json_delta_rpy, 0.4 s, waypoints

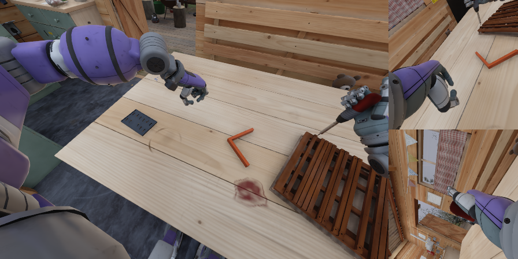R 636 -254 242, 16 92 36, 98 -19 5, 0, tips 67 95 79, 22 48 86, 5 43 80, -12 41 73. L 500 180 143, 0 0 -100, -81 58 0, 4, tips 17 -33 107, 18 -61 108, 7 -43 74, -10 -40 66. Base. Head 25 55. Camera 167 30 490, 52 24 -82, 42 -91 0

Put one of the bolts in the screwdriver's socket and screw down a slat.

{"right": {"position": {"x": -0.4, "y": 1.0, "z": -4.2}, "rotation": {"roll": -0.7, "pitch": 0.2, "yaw": 0.0}, "thumb": {"thumb_x": -3.1, "thumb_y": 1.5, "thumb_z": 0.4}, "index": {"index_x": 0.1, "index_y": -1.0, "index_z": -5.3}, "middle": {"middle_x": 0.2, "middle_y": 1.1, "middle_z": -6.2}, "ring": {"ring_x": 0.0, "ring_y": 1.0, "ring_z": -4.4}}, "left": {"position": {"x": -0.2, "y": 0.1, "z": 0.0}, "grip": 0.05, "thumb": {"thumb_x": -0.1, "thumb_y": 0.1, "thumb_z": 0.2}, "index": {"index_x": -0.4, "index_y": -0.6, "index_z": 0.6}, "middle": {"middle_x": 0.0, "middle_y": -0.1, "middle_z": 0.2}, "ring": {"ring_x": 0.0, "ring_y": 0.0, "ring_z": 0.1}}, "base": {"forward": -0.1, "left": 0.0, "turn_left": 0.0}}
